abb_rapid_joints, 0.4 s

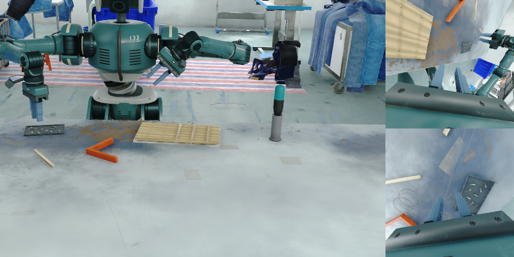R joints 97 49 -94 90 -85 91 93, 507 -266 92, 0 0 -100, -78 -63 0, 30. L joints 90 66 -73 115 -54 70 49, 395 148 209, 1 -71 -70, 0 -70 71, 26. Torso joints 250. Base. Camera 2243 205 705, -94 5 -35, 4 100 3
T_ROB_R: MoveAbsJ [97.1,48.7,-94.0,90.0,-85.1,91.3,92.6], vmax, fine, tool0;
T_ROB_R: g_MoveTo 30.1;
T_ROB_L: MoveAbsJ [90.5,66.0,-73.2,115.0,-53.6,70.4,49.0], vmax, fine, tool0;
T_ROB_L: g_MoveTo 26.1;
Set_torso [250.2];
Set_base [0.0,0.0,0.0];

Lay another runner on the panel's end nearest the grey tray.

T_ROB_R: MoveAbsJ [96.0,57.1,-94.4,84.3,-86.7,90.9,100.8], vmax, fine, tool0;
T_ROB_R: g_MoveTo 28.5;
T_ROB_L: MoveAbsJ [90.0,66.2,-73.5,115.2,-53.9,69.9,48.6], vmax, fine, tool0;
Set_torso [254.7];
Set_base [-0.1,0.1,0.0];
